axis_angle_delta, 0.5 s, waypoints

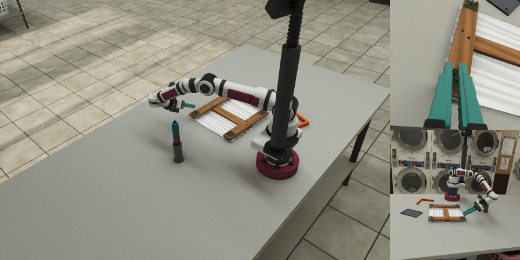R 503 -21 71, -7 -84 -54, -98 -5 20, 6. Camera -442 906 975, 55 -55 -62, -73 -68 -5

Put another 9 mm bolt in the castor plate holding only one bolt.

position: 0.3 1.3 -0.9; rotation: -0.52 -0.83 0.18 2.8; gripper: 0.0
